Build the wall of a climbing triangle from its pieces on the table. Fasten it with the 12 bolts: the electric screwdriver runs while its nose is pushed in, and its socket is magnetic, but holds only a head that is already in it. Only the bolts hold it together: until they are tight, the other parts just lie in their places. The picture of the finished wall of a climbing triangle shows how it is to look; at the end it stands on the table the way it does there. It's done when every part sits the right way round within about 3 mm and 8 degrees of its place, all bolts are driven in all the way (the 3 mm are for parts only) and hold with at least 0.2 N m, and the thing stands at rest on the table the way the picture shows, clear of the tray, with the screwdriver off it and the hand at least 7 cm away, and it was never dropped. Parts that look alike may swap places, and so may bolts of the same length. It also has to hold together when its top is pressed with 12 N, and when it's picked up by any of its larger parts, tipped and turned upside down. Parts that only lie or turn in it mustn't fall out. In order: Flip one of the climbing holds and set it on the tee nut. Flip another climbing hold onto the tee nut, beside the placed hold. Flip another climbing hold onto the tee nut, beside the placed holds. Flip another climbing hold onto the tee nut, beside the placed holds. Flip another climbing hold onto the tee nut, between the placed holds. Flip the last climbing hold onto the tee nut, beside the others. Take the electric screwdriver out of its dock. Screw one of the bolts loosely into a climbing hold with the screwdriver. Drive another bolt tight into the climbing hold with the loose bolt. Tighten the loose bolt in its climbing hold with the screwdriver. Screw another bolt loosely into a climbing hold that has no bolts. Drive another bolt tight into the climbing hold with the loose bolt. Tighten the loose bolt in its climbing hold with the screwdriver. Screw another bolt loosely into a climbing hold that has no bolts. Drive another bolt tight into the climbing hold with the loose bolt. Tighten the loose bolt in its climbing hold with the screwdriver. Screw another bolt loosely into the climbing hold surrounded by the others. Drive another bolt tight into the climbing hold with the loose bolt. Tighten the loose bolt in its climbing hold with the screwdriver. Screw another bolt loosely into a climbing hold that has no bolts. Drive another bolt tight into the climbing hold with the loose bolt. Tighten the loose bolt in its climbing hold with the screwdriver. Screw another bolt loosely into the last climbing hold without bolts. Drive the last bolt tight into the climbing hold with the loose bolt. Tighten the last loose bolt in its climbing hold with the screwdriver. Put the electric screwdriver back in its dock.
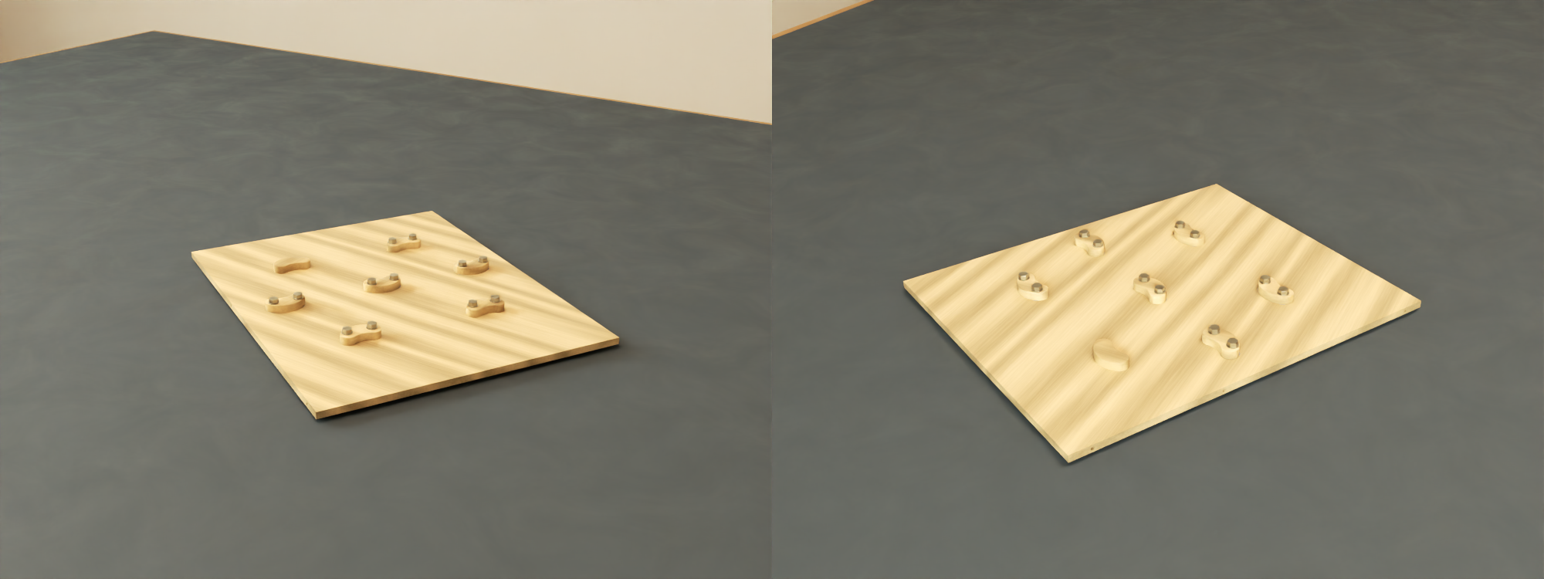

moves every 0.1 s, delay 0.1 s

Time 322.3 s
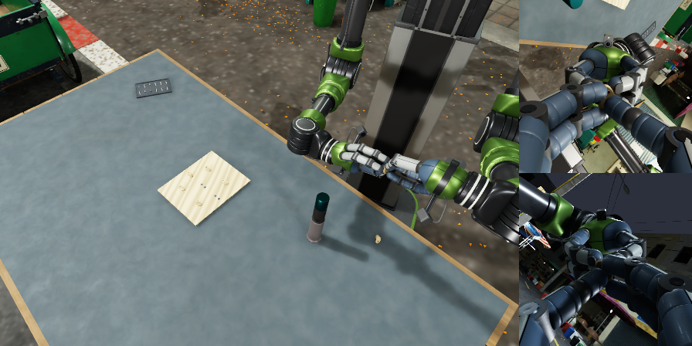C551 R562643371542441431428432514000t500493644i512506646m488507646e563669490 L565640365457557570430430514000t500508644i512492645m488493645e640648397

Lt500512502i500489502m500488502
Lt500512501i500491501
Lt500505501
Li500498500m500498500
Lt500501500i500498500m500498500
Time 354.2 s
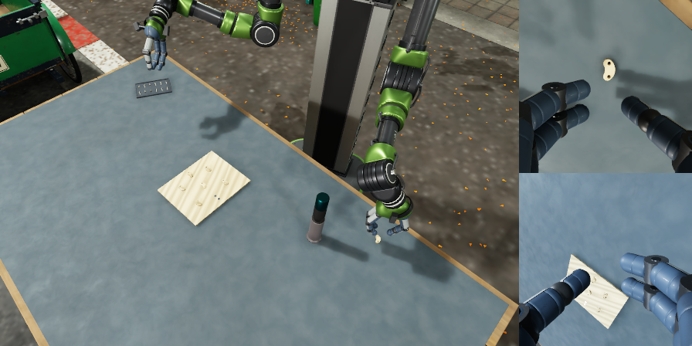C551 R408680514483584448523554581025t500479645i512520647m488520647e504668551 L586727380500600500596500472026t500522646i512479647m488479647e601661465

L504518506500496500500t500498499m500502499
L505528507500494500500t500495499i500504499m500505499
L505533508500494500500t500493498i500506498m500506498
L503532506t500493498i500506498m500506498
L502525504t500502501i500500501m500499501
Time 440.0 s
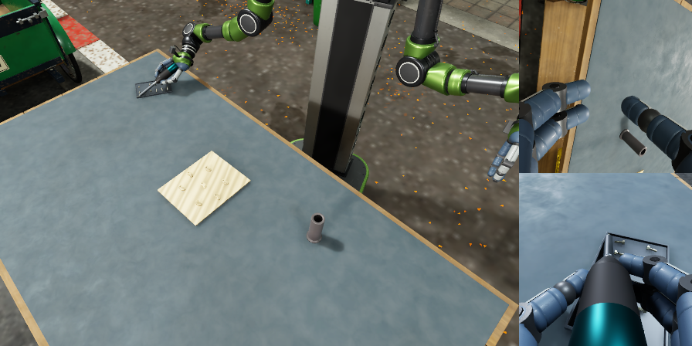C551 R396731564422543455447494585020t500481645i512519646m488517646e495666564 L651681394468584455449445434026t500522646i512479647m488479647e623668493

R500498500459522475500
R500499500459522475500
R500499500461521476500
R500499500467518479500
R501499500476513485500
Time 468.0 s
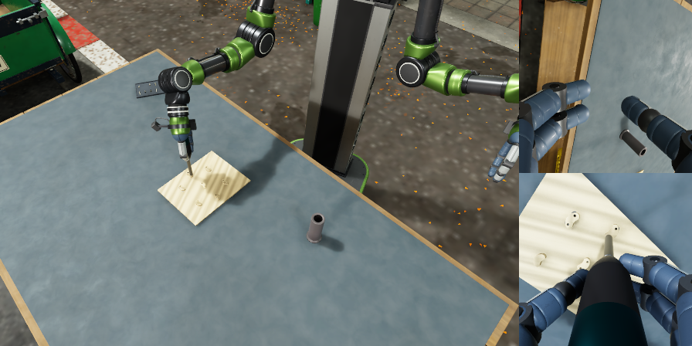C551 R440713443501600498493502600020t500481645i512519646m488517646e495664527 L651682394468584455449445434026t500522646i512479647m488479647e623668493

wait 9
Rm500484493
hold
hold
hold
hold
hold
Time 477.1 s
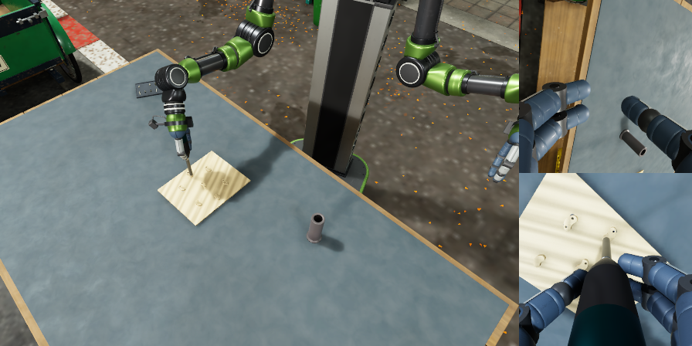C551 R438713445506600492494508599022t500479645i512519646m488518646e495664528 L651682394468584455449445434026t500522646i512479647m488479647e623668493

R477507526477500477500
R480503522480500480500
R487496515487500487500
R492490511
R494486513498499498500
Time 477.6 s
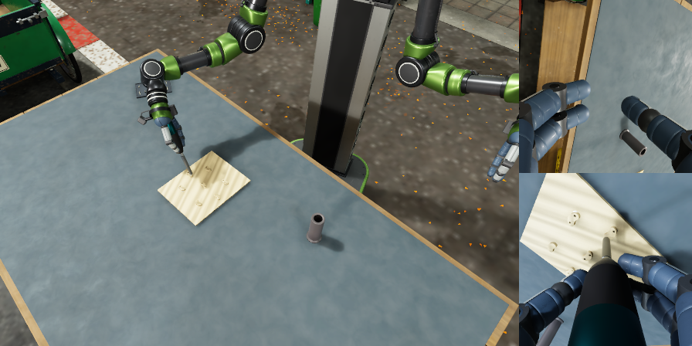C551 R431714453530590468499534594022t500479645i512519646m488518646e488663533 L651681394468584455449445434026t500522646i512479647m488479647e623668493

R493487521501499501500
R489489533503499503500
R484489544504498505500
R480487552504498505500
R477486557505497506500
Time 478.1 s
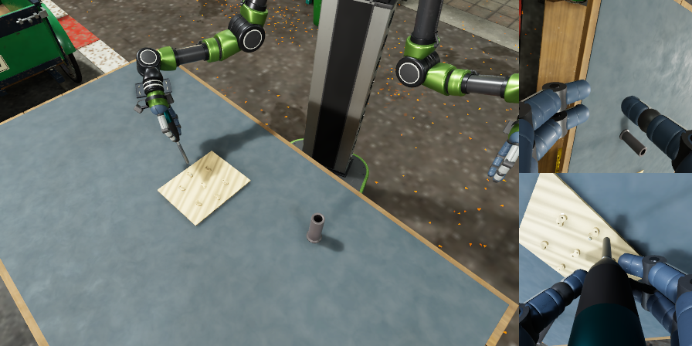C551 R427710463528591469497533594022t500479645i512519646m488518646e488663536 L651681394468584455449445434026t500522646i512479647m488479647e623668493

R476486559505497506500
R476487560506497506500
R477489561506497506500
R477490562506497506500
R478491562506497506500
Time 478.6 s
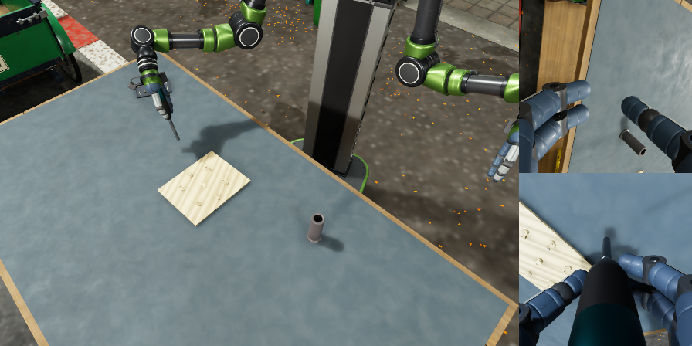C551 R418706486522595476491526596022t500479645i512519646m488518646e487664541 L651681394468584455449445434026t500522646i512479647m488479647e623668493

R478494562506497506500
R479496562506497506500
R479498562505497506500
R479499562505497506500
R479500561506497506500
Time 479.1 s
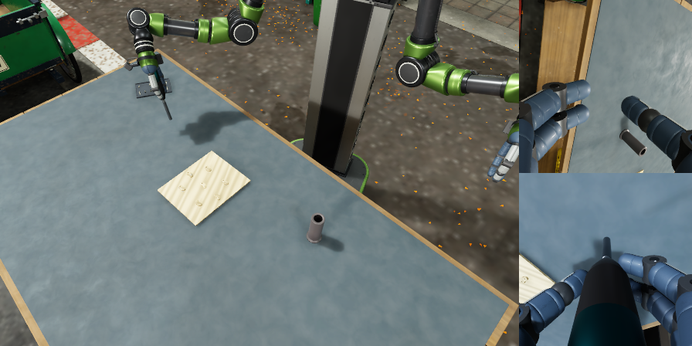C551 R409704510515598484486518597022t500479645i512519646m488518646e484663546 L651681394468584455449445434026t500522646i512479647m488479647e623668493

R479502561506497506500
R480503560506497506500
R480505560506497506500
R480506560506497506500
R479506560506497506500
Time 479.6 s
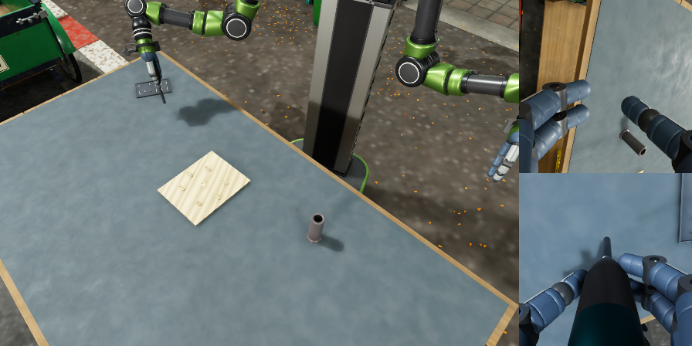C551 R401706533508599491481510598022t500479645i512519646m488518646e480662552 L651681394468584455449445434026t500522646i512479647m488479647e623668493

R479506559505497506500
R481507556505498506500
R484507551505498505500
R488507542504498504500
R491504531503499503500
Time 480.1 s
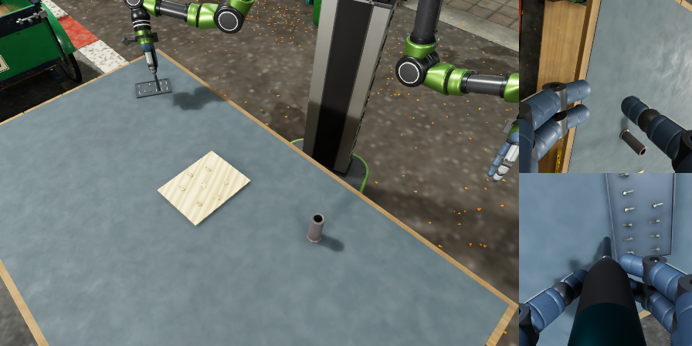C551 R393710555501600498478502597022t500479645i512519646m488518646e474659558 L651681394468584455449445434026t500522646i512479647m488479647e623668493

R495502519502499502500
hold
hold
hold
hold
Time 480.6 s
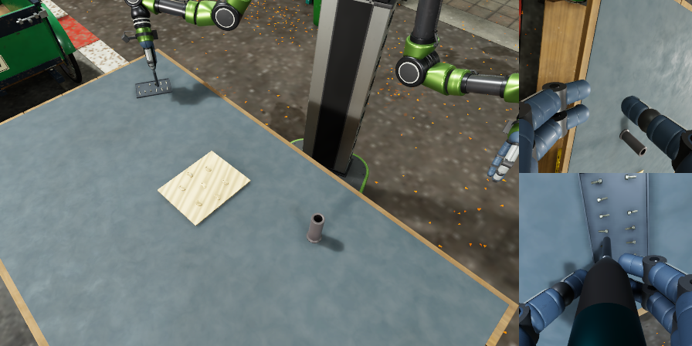C551 R391711561499600500476499597022t500479645i512519646m488518646e472658560 L651681394469584455449445434026t500522646i512479647m488479647e623668493

hold
hold
hold
hold
hold
hold
hold
hold
hold
Rt500522491
Ri500483493
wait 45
R500499500500499500500
R496503499500495500500
R493506499500492500500
R493509499500492500500
R495508499500498500500
R496506497500512500500
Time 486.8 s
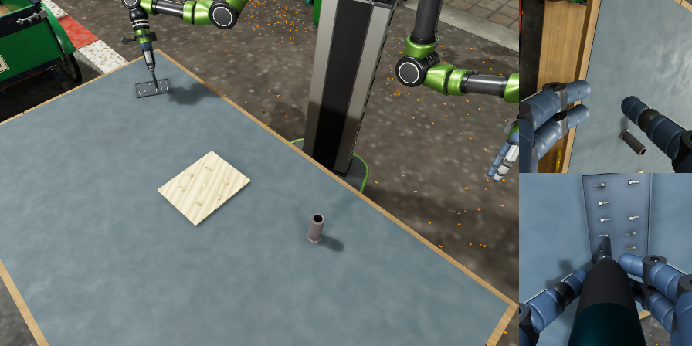C551 R389713561499600500471499596022t500479645i512519646m488518646e469656561 L651681394469584455449445434026t500522646i512479647m488479647e623668493

R496503495500527500500
R496501492500541501500
R496501490499551501500
R495501488499556501500
R494500488499557501500t500521491
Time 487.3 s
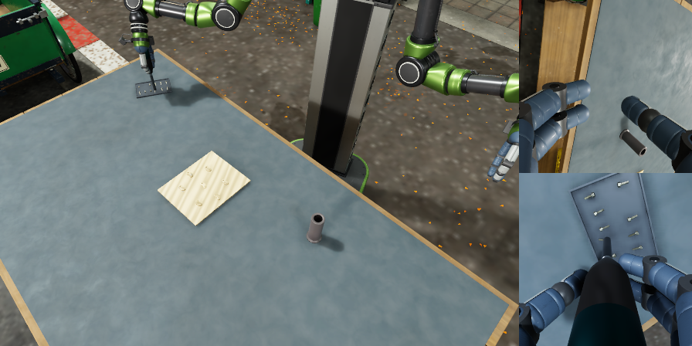C551 R387714559499600501504499600022t500480645i512519646m488518646e473658559 L651681394468584455449445434026t500522646i512479647m488479647e623668493

R493500488499554501500m500481493
R491500489499546501500
R489499490499532501500
R487499493
R486499495
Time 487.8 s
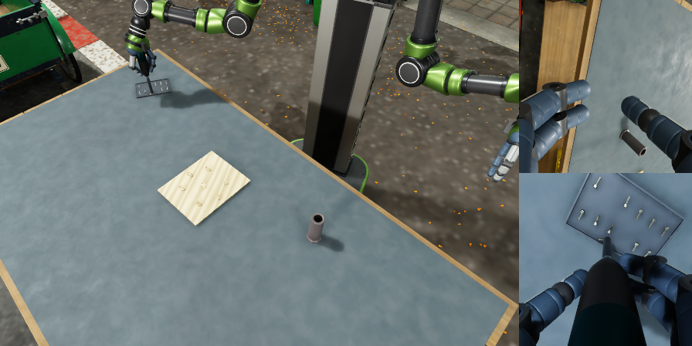C551 R384714555500600501565499576022t500480645i512519646m488518646e481662556 L651682394468584455449445434026t500522646i512479647m488479647e623668493

R485499496
R485499497
R485499497
R485499496
R486499496
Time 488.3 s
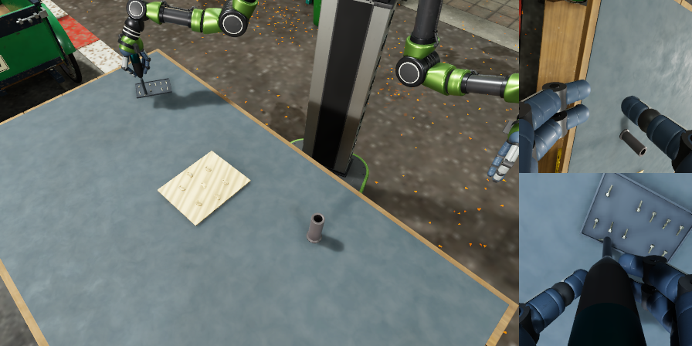C551 R378714553500600501570500572022t500479645i512519646m488518646e477660555 L651681394468584455449445434026t500522646i512479647m488479647e623668493

R487499496
R490498497
R493497497
R496494498
R498492499
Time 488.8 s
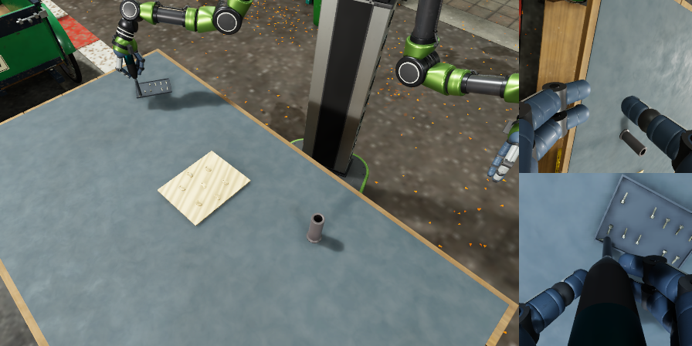C551 R373714551500600501570500572022t500480645i512519646m488518646e472658555 L651681394469584455449445434026t500522646i512479647m488479647e623668493

R500490500500499502500
R505491499502494505500
R511493497505487509500
R519495495509477514500
R526497494512468519500
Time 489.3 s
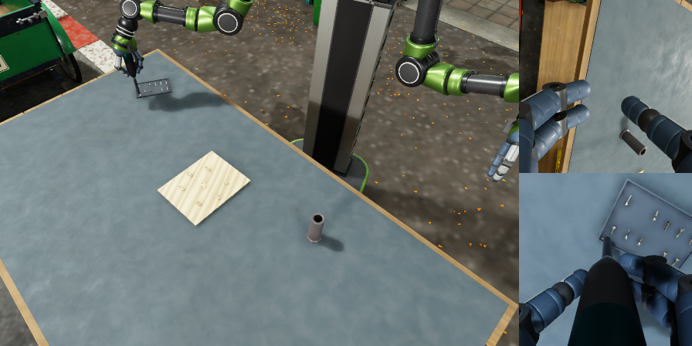C551 R373712551496600503566501575022t500479645i512519646m488518646e474659555 L651681394469584455449445434026t500522646i512479647m488479647e623668493

R531500495514461523500
R534502498516458526500
R535505502516456527500
R534508506516456527500
R531511510516457526500
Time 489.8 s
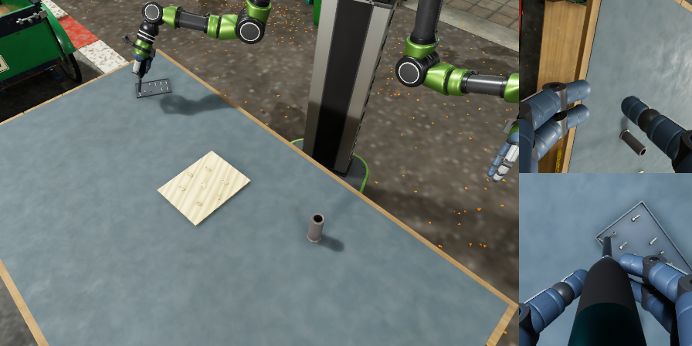C551 R384712549463592511523497597022t500479645i512519646m488518646e494667553 L651681394469584455449445434026t500522646i512479647m488479647e623668493

R528513513516458526500
R524515516515459525500
R522517519515460524500
R518518522514461524500
R515519524514461523500
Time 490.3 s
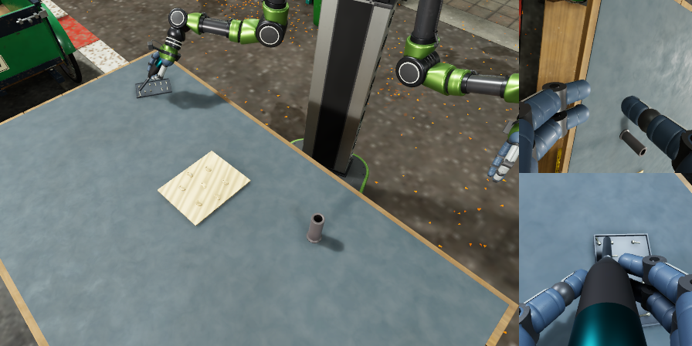C551 R394717554431572499473475593022t500480645i512519646m488518646e511669552 L651681394468584455449445434026t500522646i512479647m488479647e623668493

R511520525514462523500
R508521525515462523500
R505520525514463522500
R502518524513466520500
R500514521511471517500
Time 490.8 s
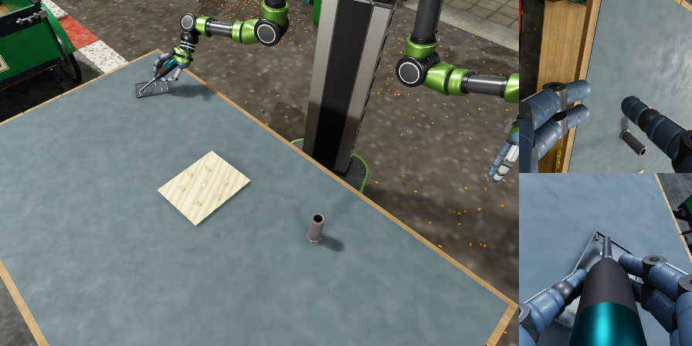C551 R398725563419551472444446563022t500480645i512519646m488518646e509669554 L651681394468584455449445434026t500522646i512479647m488479647e623668493

R500509516508478513500
hold
R501501505
R500500502502498501500
R500499501
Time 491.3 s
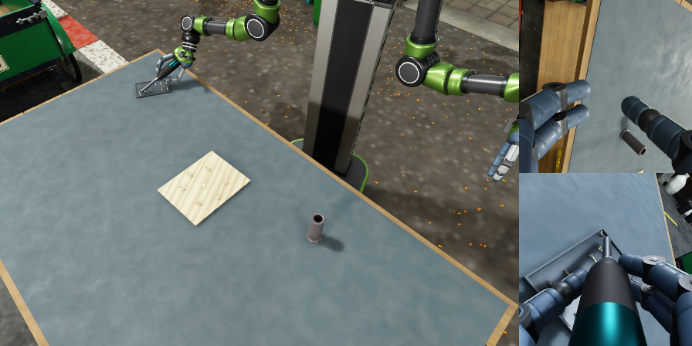C551 R398729568421541454440431540022t500480645i512519646m488518646e501668559 L651681394468584455449445434026t500522646i512479647m488479647e623668493

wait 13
Rm500481492
hold
hold
Ri500483493
hold
hold
hold
R501499500
R501501497
R502502495
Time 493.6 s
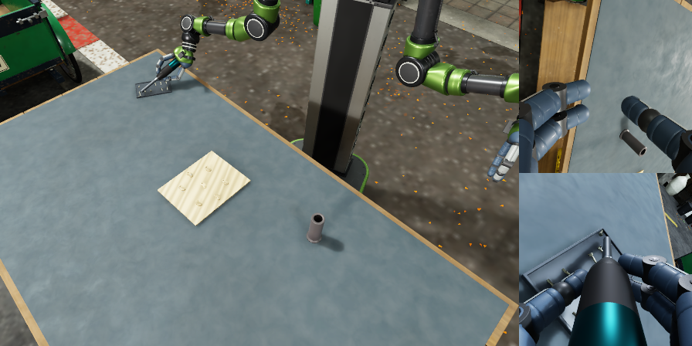C551 R397729568422542454440430539022t500480645i512519646m488518646e501668559 L651681394468584455449445434026t500522646i512479647m488479647e623668493

R502504493
R501504493t500521492
R500503495
R498502496
R498501498
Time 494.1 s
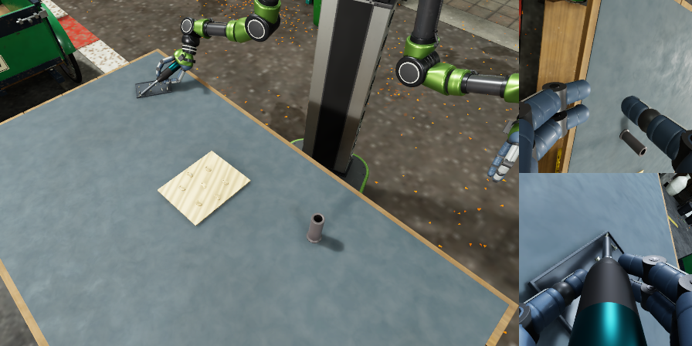C551 R398731565422542454440430539022t500480645i512519646m488518646e502668559 L651681394468584455449445434026t500522646i512479647m488479647e623668493

R497500498
R497499498
R498499498
R499499497
R500499498498501498500
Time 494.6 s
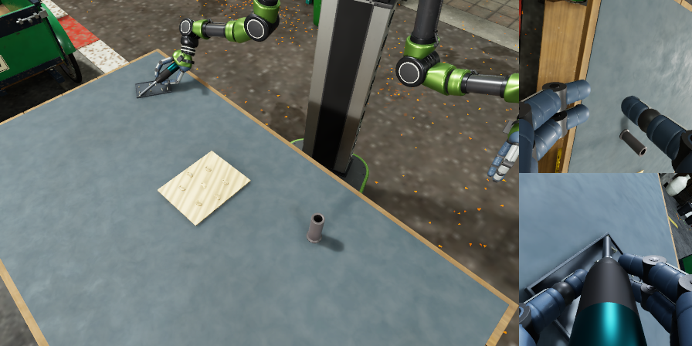C551 R396731564422542454440430539022t500480645i512519646m488518646e501668559 L651681394468584455449445434026t500522646i512479647m488479647e623668493

R500499498490505494500
R500499499481510488500
R500499499471516483500
R500499499464519479500
R499499499460521476500
